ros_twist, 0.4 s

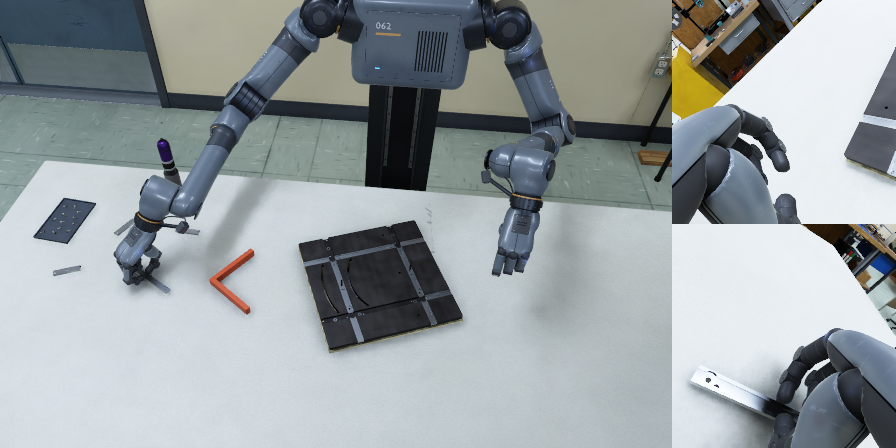R 591 -590 6, 0 1 -100, 77 -63 -1, 2, tips 17 32 108, 25 56 109, 6 44 71, -13 41 62. L 569 231 141, 0 0 -100, -99 15 0, 10, tips 17 -28 108, 26 -65 109, 6 -44 75, -13 -40 67. Base. Camera 1376 -25 1087, -68 -9 -73, -12 99 0

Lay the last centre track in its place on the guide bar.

right_twist: {linear: {x: 0.001, y: 0.037, z: 0.113}, angular: {x: 0.00, y: 0.00, z: 0.01}}
right_gripper: {position: 0.000}
right_thumb: {thumb_x: 0.000, thumb_y: 0.000, thumb_z: 0.000}
right_index: {index_x: 0.000, index_y: 0.000, index_z: 0.000}
right_middle: {middle_x: 0.000, middle_y: 0.000, middle_z: 0.000}
right_ring: {ring_x: 0.000, ring_y: 0.000, ring_z: 0.000}
left_twist: {linear: {x: 0.000, y: 0.000, z: 0.000}, angular: {x: 0.00, y: 0.00, z: 0.00}}
left_gripper: {position: 0.010}
left_thumb: {thumb_x: 0.000, thumb_y: 0.000, thumb_z: 0.000}
left_index: {index_x: 0.000, index_y: 0.000, index_z: 0.000}
left_middle: {middle_x: 0.000, middle_y: 0.000, middle_z: 0.000}
left_ring: {ring_x: 0.000, ring_y: 0.000, ring_z: 0.000}
cmd_vel: {linear: {x: 0.000, y: 0.000}, angular: {z: 0.000}}
